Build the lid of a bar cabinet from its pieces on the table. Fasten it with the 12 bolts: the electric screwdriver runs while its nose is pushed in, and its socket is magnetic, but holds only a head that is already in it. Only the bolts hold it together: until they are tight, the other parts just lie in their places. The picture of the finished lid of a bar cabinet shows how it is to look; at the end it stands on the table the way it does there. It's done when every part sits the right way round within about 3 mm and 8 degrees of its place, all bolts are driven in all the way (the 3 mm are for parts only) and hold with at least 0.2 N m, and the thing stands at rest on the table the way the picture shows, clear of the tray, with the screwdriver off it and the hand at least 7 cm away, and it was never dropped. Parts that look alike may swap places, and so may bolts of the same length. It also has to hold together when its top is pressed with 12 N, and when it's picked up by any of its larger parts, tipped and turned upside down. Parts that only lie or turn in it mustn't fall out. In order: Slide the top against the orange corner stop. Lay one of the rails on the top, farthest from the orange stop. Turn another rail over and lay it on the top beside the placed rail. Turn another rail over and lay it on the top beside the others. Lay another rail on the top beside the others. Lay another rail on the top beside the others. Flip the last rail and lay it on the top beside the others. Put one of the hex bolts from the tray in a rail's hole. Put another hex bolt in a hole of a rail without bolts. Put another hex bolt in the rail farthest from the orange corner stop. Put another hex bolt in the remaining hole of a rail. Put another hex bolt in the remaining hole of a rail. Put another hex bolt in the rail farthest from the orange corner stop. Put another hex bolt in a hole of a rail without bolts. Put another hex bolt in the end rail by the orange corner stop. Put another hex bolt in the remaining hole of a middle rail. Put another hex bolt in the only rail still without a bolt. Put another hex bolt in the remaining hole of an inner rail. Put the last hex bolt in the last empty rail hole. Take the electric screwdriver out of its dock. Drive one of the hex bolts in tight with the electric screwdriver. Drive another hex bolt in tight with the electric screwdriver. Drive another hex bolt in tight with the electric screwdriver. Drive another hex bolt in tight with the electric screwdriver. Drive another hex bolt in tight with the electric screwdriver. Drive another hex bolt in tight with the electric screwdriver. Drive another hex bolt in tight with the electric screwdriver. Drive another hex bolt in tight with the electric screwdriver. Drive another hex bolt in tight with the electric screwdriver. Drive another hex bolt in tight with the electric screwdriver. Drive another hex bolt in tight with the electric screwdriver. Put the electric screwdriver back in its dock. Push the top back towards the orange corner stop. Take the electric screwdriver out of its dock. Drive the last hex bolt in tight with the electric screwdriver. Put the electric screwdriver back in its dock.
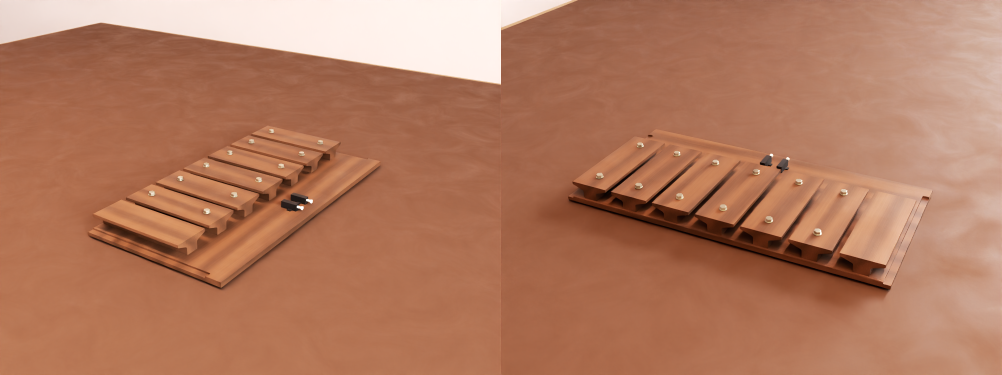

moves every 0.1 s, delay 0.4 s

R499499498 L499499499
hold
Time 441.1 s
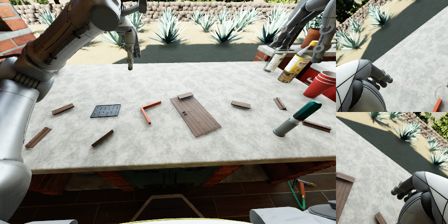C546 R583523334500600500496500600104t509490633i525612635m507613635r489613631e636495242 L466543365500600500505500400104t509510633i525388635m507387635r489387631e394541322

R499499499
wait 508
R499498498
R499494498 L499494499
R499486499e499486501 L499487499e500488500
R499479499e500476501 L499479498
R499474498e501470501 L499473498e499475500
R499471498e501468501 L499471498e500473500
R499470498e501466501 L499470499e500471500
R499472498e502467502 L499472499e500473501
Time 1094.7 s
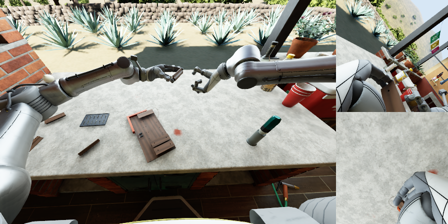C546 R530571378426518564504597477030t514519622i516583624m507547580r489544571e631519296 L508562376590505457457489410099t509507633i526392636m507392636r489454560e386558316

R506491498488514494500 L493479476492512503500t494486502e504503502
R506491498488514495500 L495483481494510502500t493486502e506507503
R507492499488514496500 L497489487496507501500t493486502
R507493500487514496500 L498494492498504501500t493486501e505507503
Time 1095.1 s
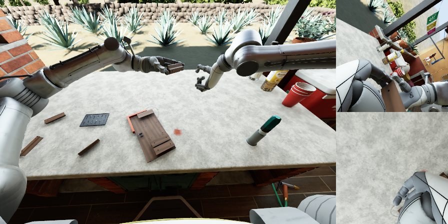C546 R534570378440534572506592462030t514519622i516583624m507547580r489544571e628513298 L505550365580503441443476421099t509507634i526392636m507392636r489454560e384553315

R507492500487514496500 Lt493486501
R507492500488514497500 Lt493486501
R507492500489514497500 Lt493486501
R508492499488515497500 Lt493486501
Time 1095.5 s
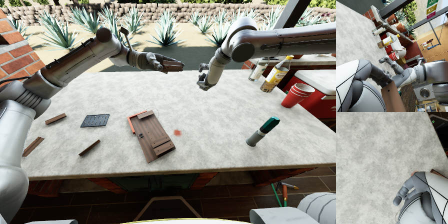C546 R538569378461553575501582443030t514519622i516583624m507547580r489544571e623509301 L502543355570498428432466435099t509507634i526392636m507392636r489454560e385555315

R508493499488515498500 Lt493486501
R509493500489515499500 Lt493486502
R509493500489515500500 Lt493487502i500504501
R510493500489515500500 Lt493487502
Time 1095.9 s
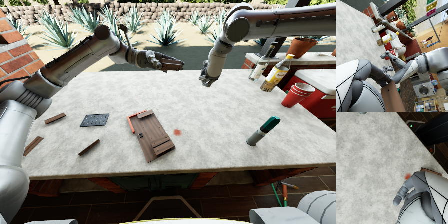C546 R543566378479567571491571430030t514519622i516583624m507547580r489544571e617505304 L501542354569499427432465436099t509507633i526392636m507392636r489454560e385556315

R510493500490516501500 Lt493486501
R510494500490516502500e492498504 Lt493486501
R510494500491515502500 Lt493486501
R511494500491516503500 Lt493486501
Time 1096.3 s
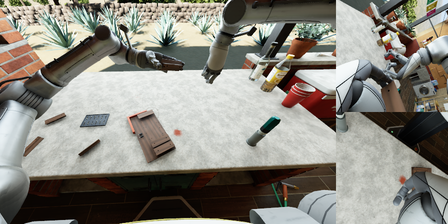C546 R547563377495579561475558422030t514519622i516583624m507547580r489544571e613503307 L501542354569498427432465436099t509507634i526392636m507392636r489454560e385556315

R511495500492516504500 Lt493486501
R512496499493516505500 Lt493486501m501508500
R512495499494516506500 Lt493486501
R512495500495516506500e505501497 Lt493486502
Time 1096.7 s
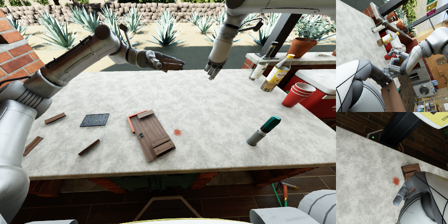C546 R552561377506588548456545422030t514519622i516583624m507547580r489544571e611501308 L501542354569498427432465436099t509506634i526391636m507392636r489454560e385556315

R512496500496517507500 Lt493487502
R512496499497517507500 Lt494487502m499508501
R513497499497517506500 Lt494486502
R513497499498517506500 Lt494486501
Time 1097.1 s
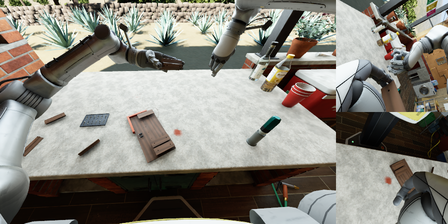C546 R558559377509593535435532432030t514519622i516583624m507547580r489544571e613502307 L501542354569498427432465436098t509506633i526391636m508392636r489454560e385556315

R512497499500518505500 Lt494486501m500509500
R512497498500518505500e510499487 Lt494487501
R512497498501518505500 Lt494487501
R511497499501518504500 Lt494486501
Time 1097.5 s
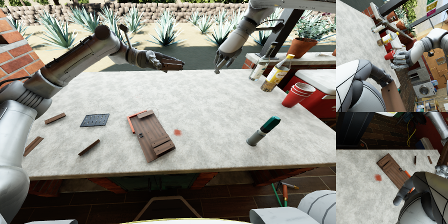C546 R563558377508596528416522450030t514519622i516583624m507547580r489544571e618503303 L501542354569498427432465436099t509507634i526391636m508392636r489454560e385556315

R512497498502517503500 Lt494486502
R512498498502518503500 Lt494486502
R512498498502518502500 Lt494486502
R511498499503518502500 Lt494486501
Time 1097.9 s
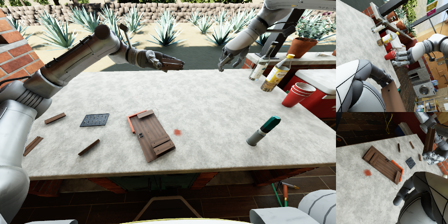C546 R568557377508597525404514475030t514519622i516583624m507547580r489544571e624503296 L501542354569498427432465436099t509507633i526391636m508393636r489454560e385556315

R510498499503518502500e508498485 Lt494486501
R511498498503518501500 Lt494486501
R511498498504518501500 Lt494486502
R510498498504518501500 Lt494486502
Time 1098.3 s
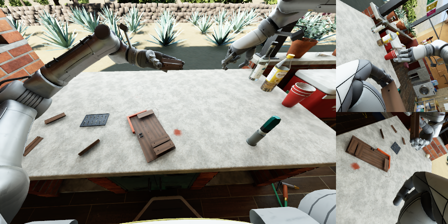C546 R574557377511596524401511502030t514519622i516583624m507547580r489544571e629503288 L501542354569499427432465436099t509507634i526392636m508393636r489454560e385556315

R510498498504518500500 Lt494486502
R511499498504518500500 Lt494486501
R511499498504518500500 Lt494486501
R510498498504518499500e503499492 Lt494486501
